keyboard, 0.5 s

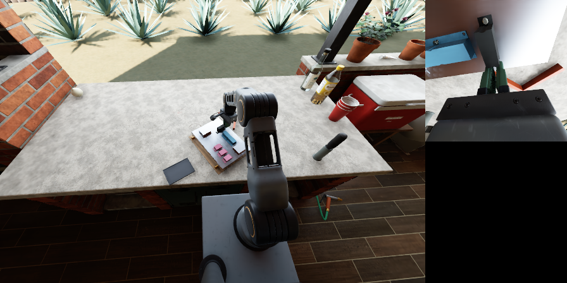R 89 652 604, -2 100 -2, -58 0 82, 6. Base. Head -4 54. Camera 716, 0 81 59, 100 0 0

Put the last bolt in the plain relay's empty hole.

> a2 f7 s1 x6
